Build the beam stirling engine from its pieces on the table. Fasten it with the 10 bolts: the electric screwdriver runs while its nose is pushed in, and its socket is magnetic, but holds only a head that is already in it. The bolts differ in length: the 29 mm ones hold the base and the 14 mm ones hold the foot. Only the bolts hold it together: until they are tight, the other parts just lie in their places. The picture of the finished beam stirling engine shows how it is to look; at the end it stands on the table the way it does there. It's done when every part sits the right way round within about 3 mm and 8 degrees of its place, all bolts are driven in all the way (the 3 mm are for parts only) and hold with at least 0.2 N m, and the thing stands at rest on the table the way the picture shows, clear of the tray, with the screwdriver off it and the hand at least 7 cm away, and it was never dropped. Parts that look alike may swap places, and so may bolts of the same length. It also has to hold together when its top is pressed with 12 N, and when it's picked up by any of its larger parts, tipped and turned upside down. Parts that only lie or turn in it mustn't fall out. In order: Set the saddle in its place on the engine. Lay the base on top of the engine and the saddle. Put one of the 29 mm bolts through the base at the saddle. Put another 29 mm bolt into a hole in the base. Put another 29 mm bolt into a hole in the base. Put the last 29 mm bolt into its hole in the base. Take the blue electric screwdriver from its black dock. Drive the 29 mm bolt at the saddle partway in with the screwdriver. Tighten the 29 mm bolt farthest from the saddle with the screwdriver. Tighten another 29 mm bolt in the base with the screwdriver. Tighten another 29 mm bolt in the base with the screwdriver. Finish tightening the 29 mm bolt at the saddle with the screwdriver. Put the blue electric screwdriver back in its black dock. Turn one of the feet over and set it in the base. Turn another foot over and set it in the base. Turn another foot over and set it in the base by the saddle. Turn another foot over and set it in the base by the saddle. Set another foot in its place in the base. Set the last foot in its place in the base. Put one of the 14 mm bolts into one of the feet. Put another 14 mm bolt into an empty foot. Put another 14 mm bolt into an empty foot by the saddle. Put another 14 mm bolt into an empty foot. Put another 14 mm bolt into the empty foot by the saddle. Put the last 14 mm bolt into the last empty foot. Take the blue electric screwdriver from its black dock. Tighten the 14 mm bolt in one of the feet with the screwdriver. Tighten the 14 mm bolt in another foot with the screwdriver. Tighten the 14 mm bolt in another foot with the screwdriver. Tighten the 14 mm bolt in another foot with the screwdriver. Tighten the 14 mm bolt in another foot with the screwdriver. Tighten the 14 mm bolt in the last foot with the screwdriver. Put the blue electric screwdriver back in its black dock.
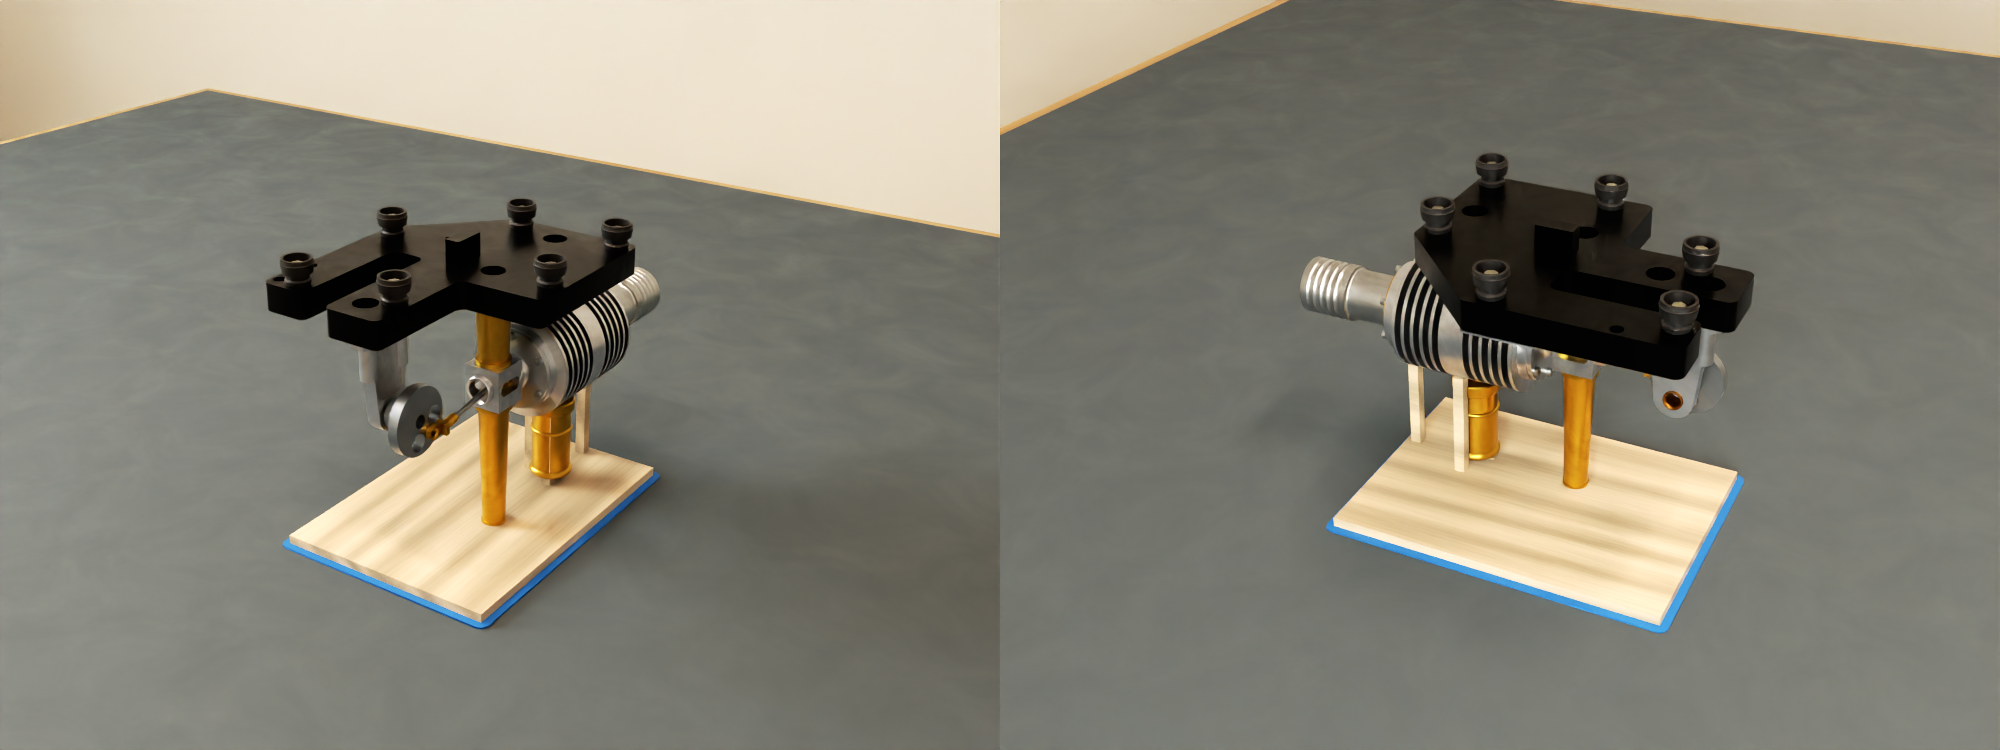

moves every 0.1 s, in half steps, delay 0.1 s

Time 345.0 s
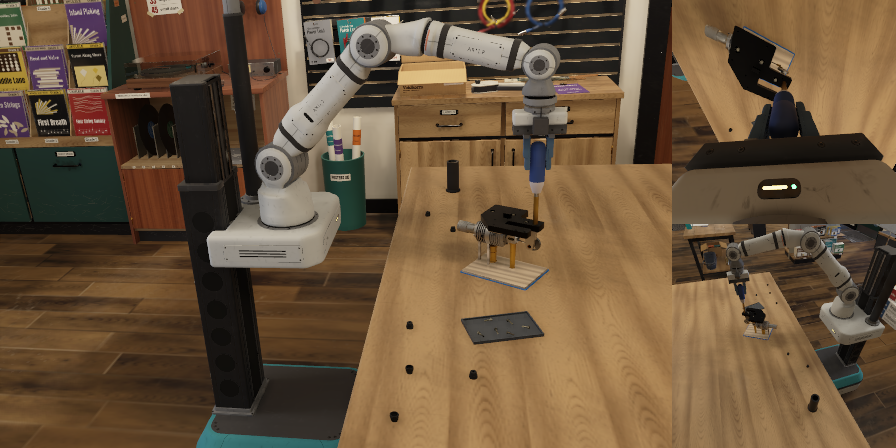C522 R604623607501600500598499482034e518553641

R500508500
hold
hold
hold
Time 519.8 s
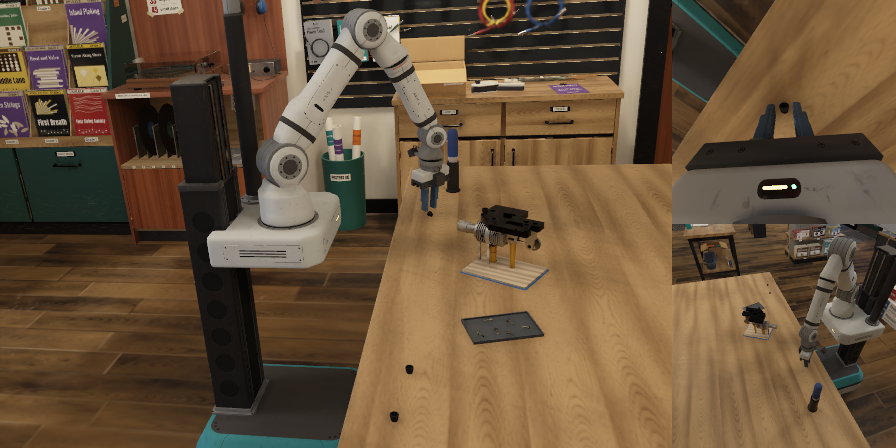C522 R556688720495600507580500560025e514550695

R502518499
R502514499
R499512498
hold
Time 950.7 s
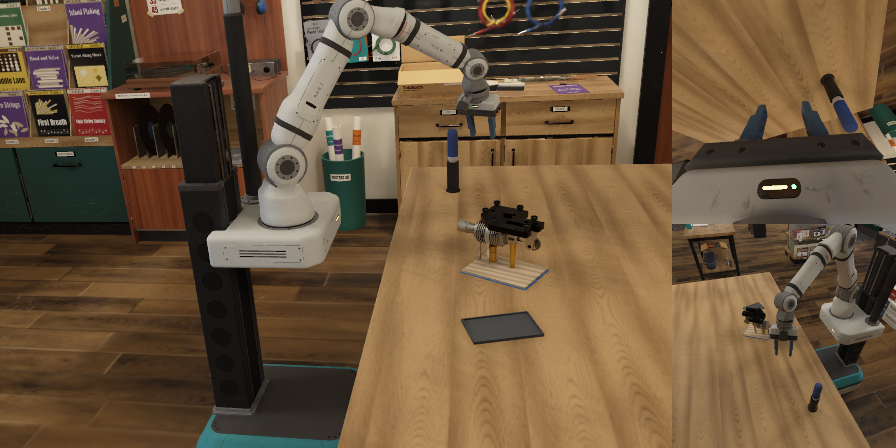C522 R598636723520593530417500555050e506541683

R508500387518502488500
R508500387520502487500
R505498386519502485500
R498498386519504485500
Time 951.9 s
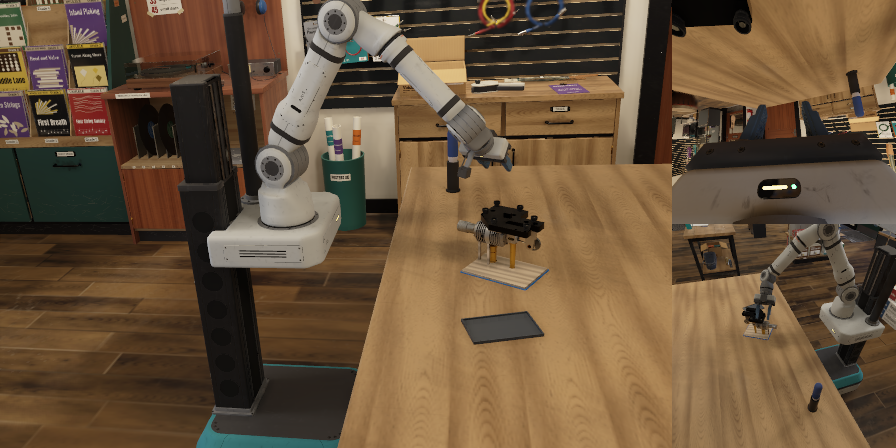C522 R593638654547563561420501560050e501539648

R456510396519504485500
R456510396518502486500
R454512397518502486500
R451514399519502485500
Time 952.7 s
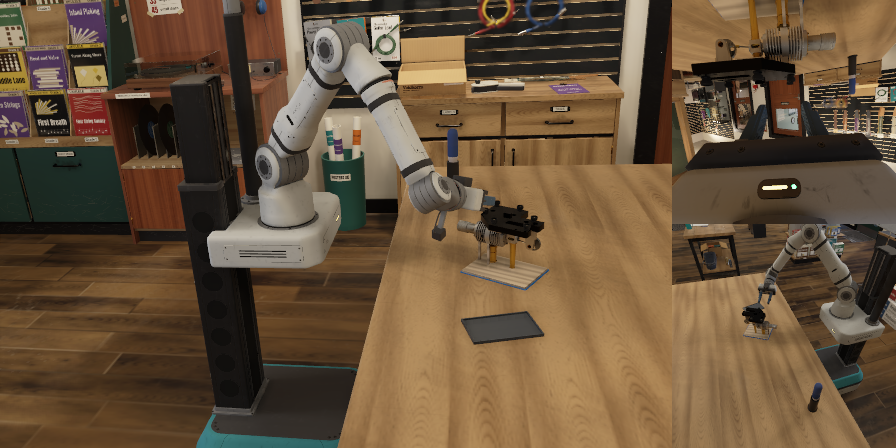C522 R573643613560534572423500564050e499550618

R441526436516502487500
R448522449513502491500
R458516459510502493500
R470510469506500494500
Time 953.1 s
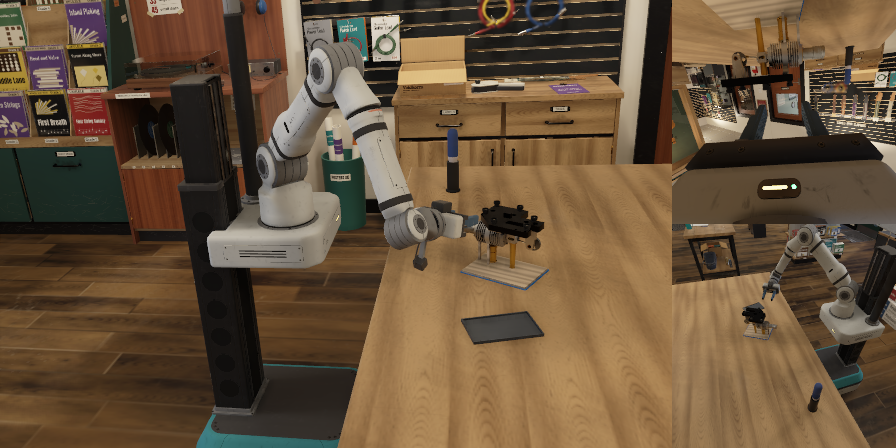C522 R561648601564522574424500565050e496559605

R480508479504500495500
R489506488
R495502496
R500498500500500500500
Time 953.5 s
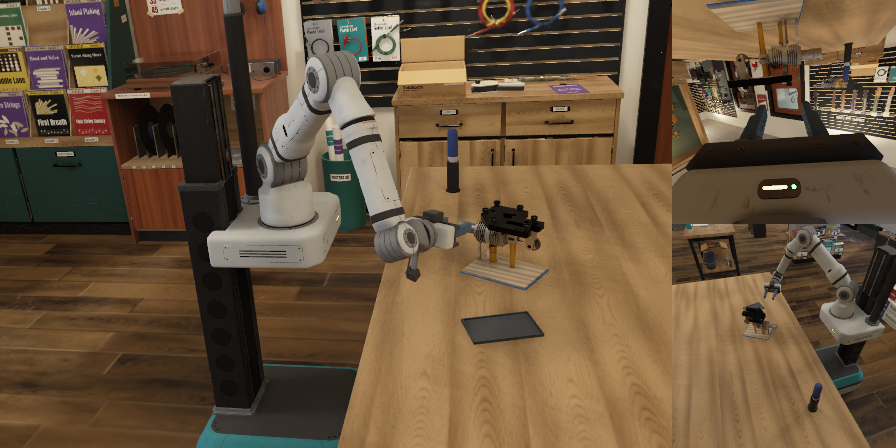C522 R557650597564518574424500565050e494563600

hold
R500500500
hold
hold
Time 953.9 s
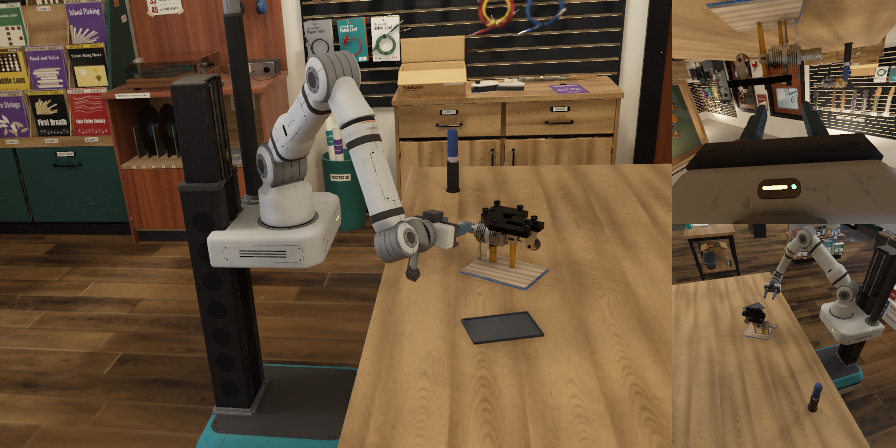C522 R557650597564518574424500565050e493563600

hold
hold
hold
hold
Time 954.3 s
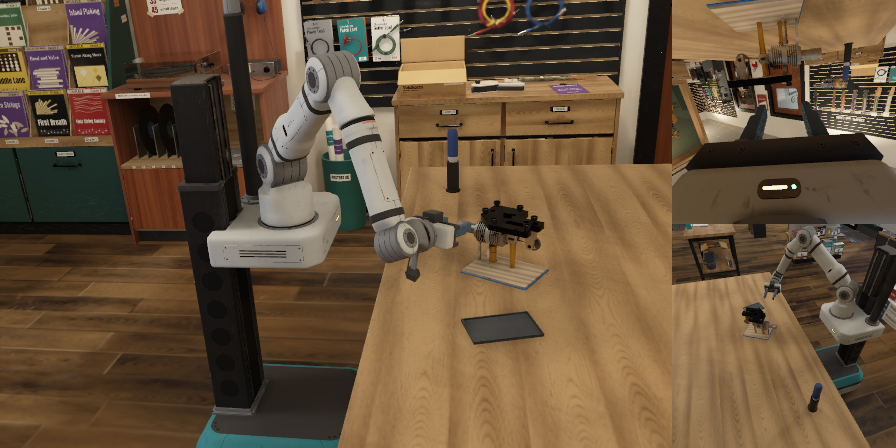C522 R557650597564518574424500565050e493563600

done
